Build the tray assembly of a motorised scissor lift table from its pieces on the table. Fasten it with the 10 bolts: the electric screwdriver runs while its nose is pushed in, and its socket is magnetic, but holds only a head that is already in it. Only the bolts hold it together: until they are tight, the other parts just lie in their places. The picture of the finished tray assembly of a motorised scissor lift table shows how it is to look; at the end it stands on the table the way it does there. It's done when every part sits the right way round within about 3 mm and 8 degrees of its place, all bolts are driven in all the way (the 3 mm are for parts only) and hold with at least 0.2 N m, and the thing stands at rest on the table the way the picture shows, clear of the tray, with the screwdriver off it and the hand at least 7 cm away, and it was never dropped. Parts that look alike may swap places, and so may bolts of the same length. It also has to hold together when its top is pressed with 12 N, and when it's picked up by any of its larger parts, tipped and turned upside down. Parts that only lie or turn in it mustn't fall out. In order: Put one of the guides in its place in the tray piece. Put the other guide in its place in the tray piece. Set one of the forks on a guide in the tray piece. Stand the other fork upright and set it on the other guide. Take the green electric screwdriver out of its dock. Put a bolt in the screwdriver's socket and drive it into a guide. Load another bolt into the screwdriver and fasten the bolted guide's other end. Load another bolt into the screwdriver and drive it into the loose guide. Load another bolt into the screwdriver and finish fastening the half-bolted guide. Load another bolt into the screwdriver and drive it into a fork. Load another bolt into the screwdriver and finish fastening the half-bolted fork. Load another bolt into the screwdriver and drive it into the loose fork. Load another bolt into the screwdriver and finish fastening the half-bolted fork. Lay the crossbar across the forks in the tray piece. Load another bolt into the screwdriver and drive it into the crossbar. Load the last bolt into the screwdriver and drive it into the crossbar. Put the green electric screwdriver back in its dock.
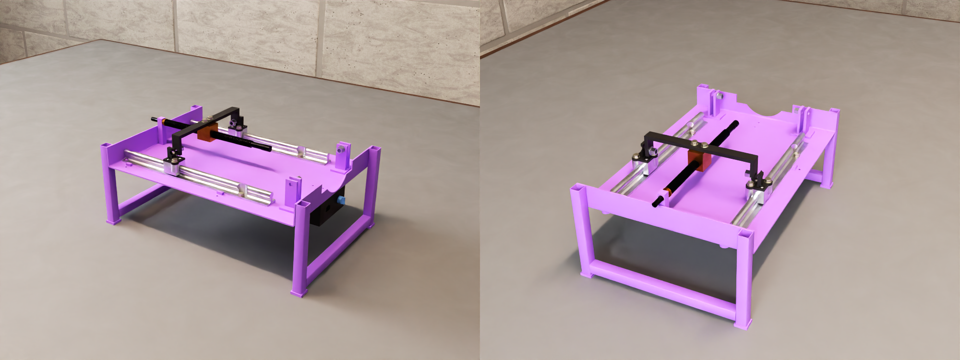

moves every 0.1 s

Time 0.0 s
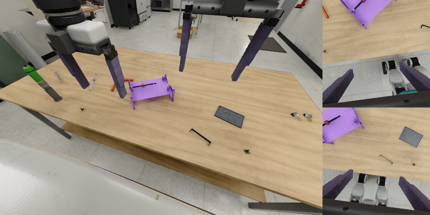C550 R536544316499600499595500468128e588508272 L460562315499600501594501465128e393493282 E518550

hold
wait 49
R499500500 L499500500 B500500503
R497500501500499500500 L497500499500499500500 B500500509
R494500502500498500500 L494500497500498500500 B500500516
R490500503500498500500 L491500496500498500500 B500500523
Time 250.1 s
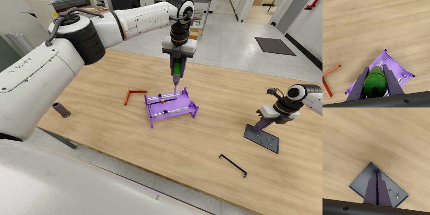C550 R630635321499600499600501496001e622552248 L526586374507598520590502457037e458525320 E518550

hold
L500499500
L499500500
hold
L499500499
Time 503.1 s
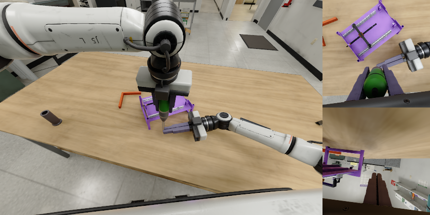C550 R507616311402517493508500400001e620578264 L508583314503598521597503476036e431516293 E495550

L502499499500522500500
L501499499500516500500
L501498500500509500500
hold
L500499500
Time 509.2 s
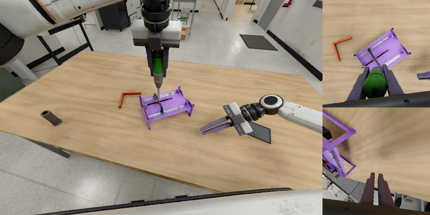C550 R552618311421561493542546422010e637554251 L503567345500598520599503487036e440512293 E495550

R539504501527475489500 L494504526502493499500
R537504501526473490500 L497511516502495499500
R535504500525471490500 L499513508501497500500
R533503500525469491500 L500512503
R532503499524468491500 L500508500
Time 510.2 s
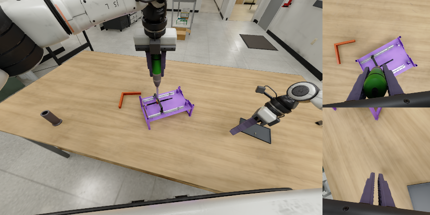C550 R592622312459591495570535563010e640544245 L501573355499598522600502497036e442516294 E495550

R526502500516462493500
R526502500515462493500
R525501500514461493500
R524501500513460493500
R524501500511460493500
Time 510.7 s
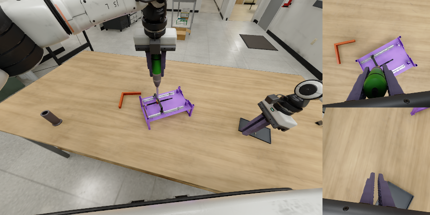C550 R606623312475597496508506599010e641541243 L501573355499598522600502497036e442516294 E495550

R523501500510460493500
R523501500509459493500
R522501500507459493500
R521500500506459494500
R520501500505459494500
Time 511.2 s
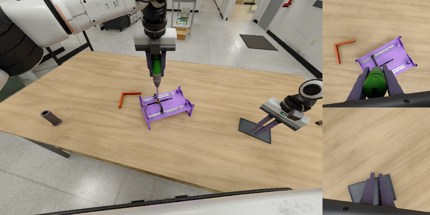C550 R618623313490599498435495576010e641540242 L501573355499598522600502497036e442516294 E495550

R520502500504460494500
R518504500503464494500
R515507500503471495500
R510510499502480497500
R506510500501488498500
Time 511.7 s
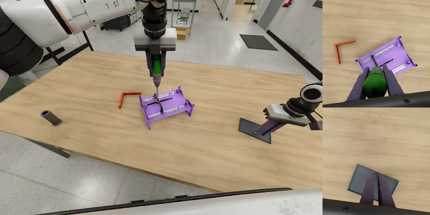C550 R626626313500600500404499528010e641539241 L501573355499598522600502497036e442516294 E495550

R502508500
R500506500500499500500
hold
hold
hold
R500500499
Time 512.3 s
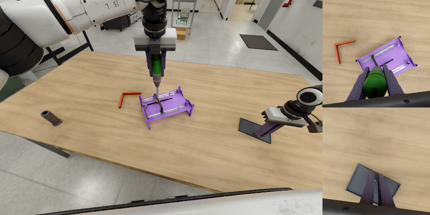C550 R627629313500600501402500521010e641540242 L501573355499598522600502497036e442516294 E495550

hold
hold
hold
hold
hold
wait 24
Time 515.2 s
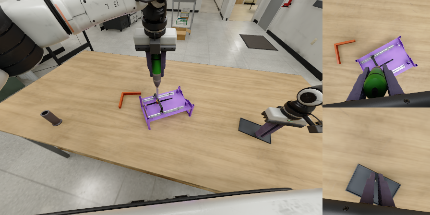C550 R627629313500600501402500521010e641540242 L501573355499598522600502497036e442516294 E495550

hold
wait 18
R501501501
R501501503 L500499500
R501503506500499500500 L500500500
R502505508 L500501500
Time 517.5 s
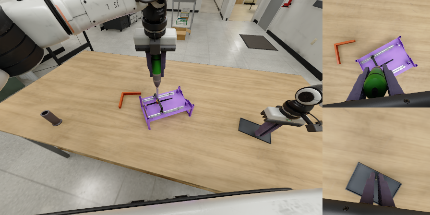C550 R628630314500600501402500520010e641542243 L501574355499598522600502497036e442516295 E495550

R501507508501499500500 L500501500
R501507507 L500501500
R501507505500499500500 L500502500
R500506503 L500503500
R500505501 L500502500
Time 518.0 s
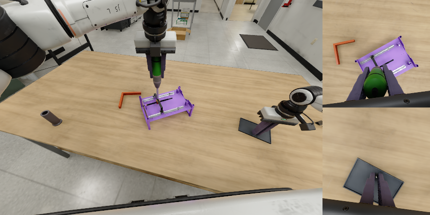C550 R628634317500600501402500519010e640546245 L501576356498598522600502497036e442517295 E495550

R500503499500500500490 L500500499
R500502499 L500500499
L500499500
hold
L500500500
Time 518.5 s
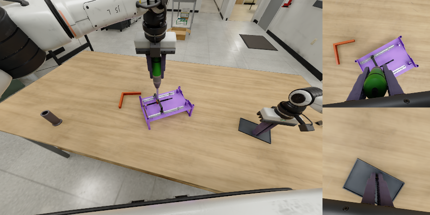C550 R628635317500600501402500519006e640546245 L501576356499598522600502497036e442517295 E495550

hold
L499499499
R500499500
R500497500500501500500 L500500500
R502495502500507500500 L501500500
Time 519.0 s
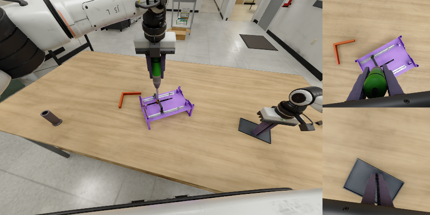C550 R628634317500600501402500521006e640546245 L500576356499598522600502497036e441517295 E495550

R503495504500516500500
R505497506500525500500 L501500500
R507500508500531500500e499501505
R506503507500526500500 L501500501e502498499
R504504505500517499500
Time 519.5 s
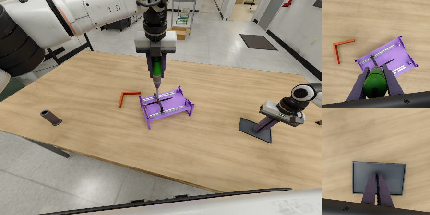C550 R631633320500600500421500562006e639546248 L501575356498598521600502497036e442516295 E495550

R501505502500508499500 L499500501
R500503501501503500515
R500502500500501500505 L499500500
L499500500
L499501500
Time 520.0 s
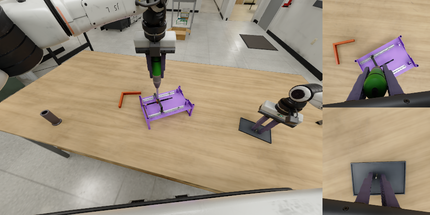C550 R631634321501600501425500566021e639547248 L500575356499598522600502497036e442516295 E495550

L500501499
hold
L501501500
R500499500
R500497499
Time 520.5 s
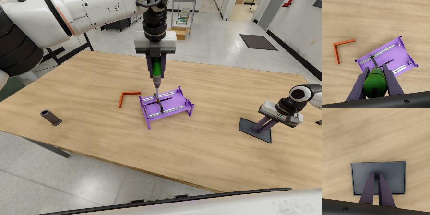C550 R631634321501600500425501566011e639547248 L501575355498598522600502497036e442516295 E495550

R498493498
R496489495500500500497 L500501500
R494488493
R493491492
R494495493500500500505
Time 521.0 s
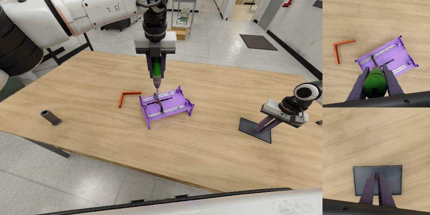C550 R629629318501600501425501566006e640544246 L501576356498598522600502497036e442516295 E495550

hold
hold
hold
hold
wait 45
R500502501 L500503500
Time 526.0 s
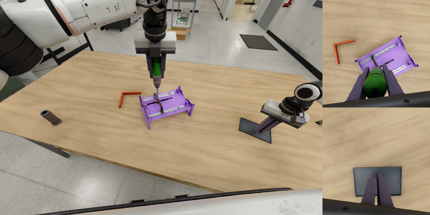C550 R628628317501600501425501566006e640543245 L501576356498598522600502497036e442516295 E495550

R501505501500502500500 L500504500
R501508502500503500500 L500506500
R501508502500503500500 L500507501
R501507501500502500500 L500507501
R500507501
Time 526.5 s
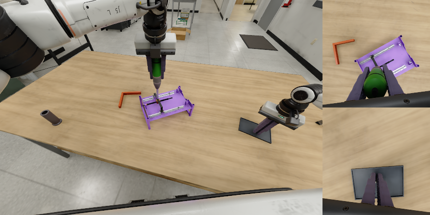C550 R629632318501600501427500569006e640545246 L501577356498598522600502497036e442517295 E495550

R500506501 L500506500
R500505501
R500503501
R500502501500500500494 L500506501
L500506502
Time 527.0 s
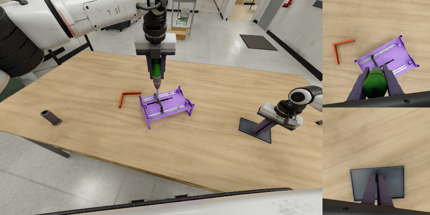C550 R629634318501600501427500569006e640546247 L501577356498598522600502497036e442517295 E495550

hold
L500506501
L500506500500500500500
hold
L500507500
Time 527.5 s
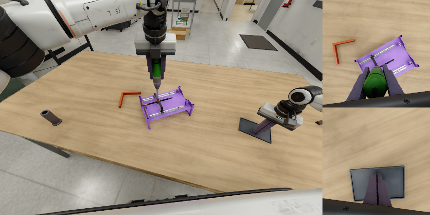C550 R629634318501600501427500569001e640546247 L501577356498598522600502497036e442517295 E495550

hold
L501507501
hold
L500507501
hold
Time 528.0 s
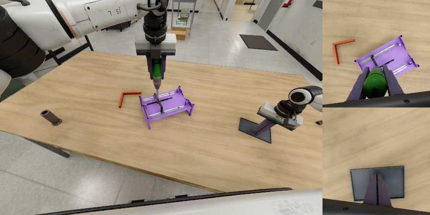C550 R629634318501600501427500569001e639546247 L501577356498598522600503497036e442517295 E495550

hold
L500507501
hold
L500507501
hold
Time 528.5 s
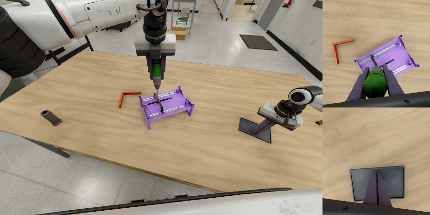C550 R629634318501600501427500569001e640546247 L501577356498598522600502497036e442517295 E495550

hold
hold
hold
hold
hold
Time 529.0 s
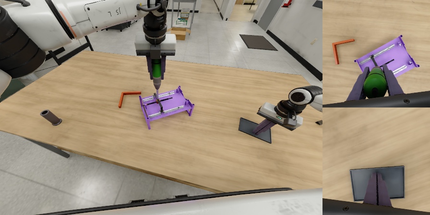C550 R629634318501600501427500569001e640546247 L501577356498598522600502497036e442517295 E495550

hold
hold
hold
hold
hold
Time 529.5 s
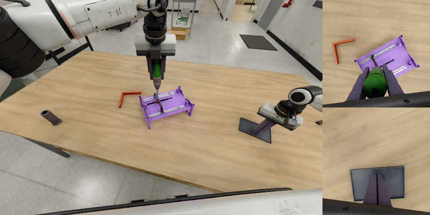C550 R629634318501600501427500569001e640546247 L501577356498598522600502498036e442517295 E495550

hold
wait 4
L500505501
L500502501
L500499501
L499497501
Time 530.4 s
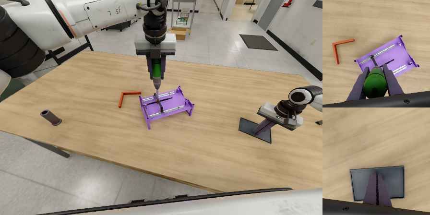C550 R629634318501600501427500569002e640546247 L501577356498598522600502497036e442517295 E495550

L499498500
hold
L500500501
L500502501
L500504500
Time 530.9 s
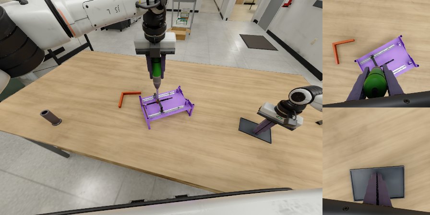C550 R629634318501600501427500569002e639546246 L500576356499598521600502497036e442517295 E495550

L500506500
L500506501
L500505501
hold
hold
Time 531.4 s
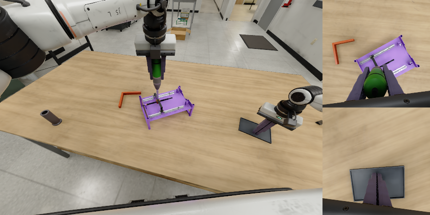C550 R629634318501600501427500569002e640546247 L501577356499598522600502497036e442517295 E495550

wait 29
R500499500
R500495500500501500500
R496488501500505502500
R490483500499510504500
R484479499497518506500
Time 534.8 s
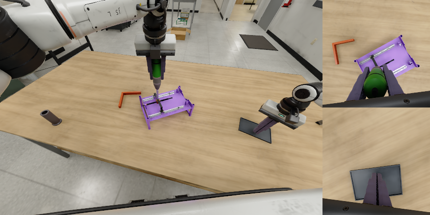C550 R627630318499600501431499573002e640544246 L501577356499598522600502497036e442517295 E495550

R478475499496526509500
R473474499494532511500
R468476499493536512500
R464479499491537513500
R462483499489537513500
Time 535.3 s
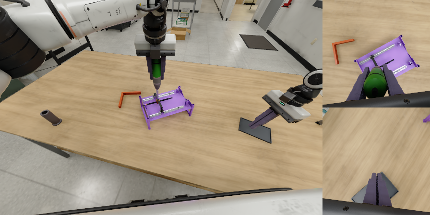C550 R611616317477597497489500599002e640542245 L501577356499598522600502497036e442517295 E495550

R460488498487536513500
R458492498485536512500
R458495498483535512500
R458498498481534512500
R458499498479534512500
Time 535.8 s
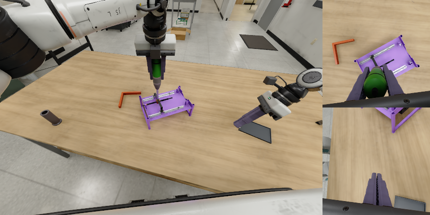C550 R588612315452587494550533580002e639545247 L501577356499598522600502497036e442517295 E495550

R458498498478533512500
R458498497476531512500
R457498497475530511500
R457497497473529511500
R457496497471527511500
